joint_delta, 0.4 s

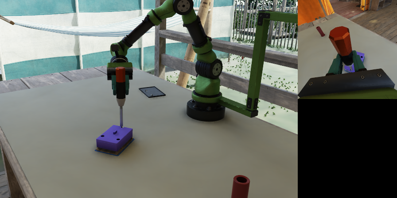R joints -5 26 -39 113 47 100 13, 424 -9 190, 40 78 -49, 89 -46 1, 33. Camera 923 906 548, -53 -77 -35, -83 56 1

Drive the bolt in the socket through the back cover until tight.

R501504502501500502499467
